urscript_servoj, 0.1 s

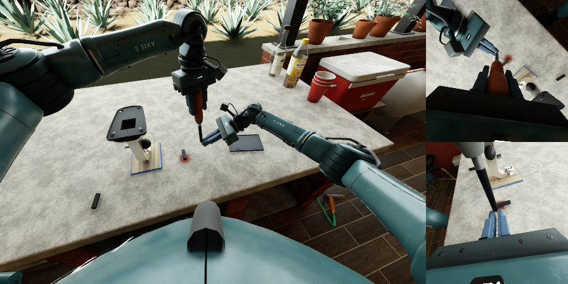R joints 59 19 -67 56 -60 67 -85, 533 15 82, -17 85 -49, 98 19 -1, 6. L joints 96 12 -86 70 -86 96 -84, 531 32 238, -1 -2 -100, -61 79 -1, 34. Torso joints 365. Base. Camera 109 -2 533, 68 -2 -73, -3 -100 0
servoj([1.0294, 0.3232, -1.1696, 0.9730, -1.0436, 1.1744, -1.4827]) # right
rq_move(242) # right
servoj([1.6684, 0.2170, -1.5061, 1.2133, -1.4964, 1.6723, -1.4744]) # left
rq_move(176) # left
set_torso([0.365])
set_base([0.000, 0.000, 0.0000])

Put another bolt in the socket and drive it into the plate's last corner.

servoj([1.0312, 0.3232, -1.1731, 0.9745, -1.0463, 1.1740, -1.4777]) # right
rq_move(232) # right
servoj([1.6680, 0.2190, -1.5051, 1.2162, -1.4972, 1.6701, -1.4731]) # left
rq_move(255) # left
